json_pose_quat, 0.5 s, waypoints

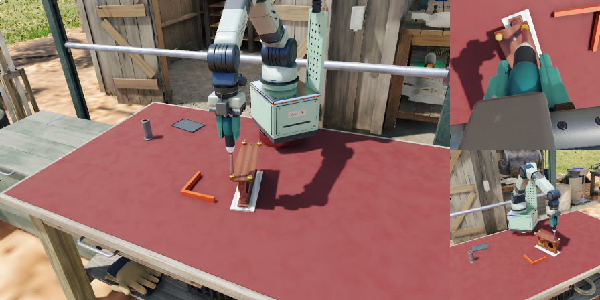R 352 388 286, 0 0 -100, 78 -62 0, 34. Camera 602 1270 760, -22 -84 -50, -95 29 -7
{"arm": {"position": [0.352, 0.388, 0.286], "rotation": [0.000, -0.900, -0.436, 0.002], "gripper": 0.034}}

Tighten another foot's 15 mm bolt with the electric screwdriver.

{"arm": {"position": [0.352, 0.388, 0.282], "gripper": 0.024}}
